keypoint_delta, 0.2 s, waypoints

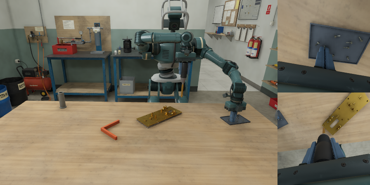R 279 296 1098, 0 100 0, -100 0 -5, 37. L 582 571 998, 0 100 -1, 99 0 17, 2. Base. Camera 1347, 0 37 93, 100 0 0

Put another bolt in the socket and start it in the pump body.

R500499500490499500510499501 L498478498493499507502499508 B500500500
